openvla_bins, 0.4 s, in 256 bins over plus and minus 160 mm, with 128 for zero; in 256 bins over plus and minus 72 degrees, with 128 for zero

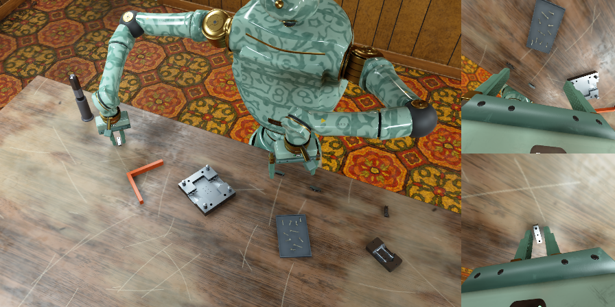R -410 -48 1684, 1 63 77, -96 23 -17, 24. L 180 54 1344, 2 63 77, -99 9 -5, 110. Base. Camera 1279, -2 -63 -77

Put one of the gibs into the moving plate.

127 128 128 128 128 128 0 128 128 128 128 128 128 255 128 128 128
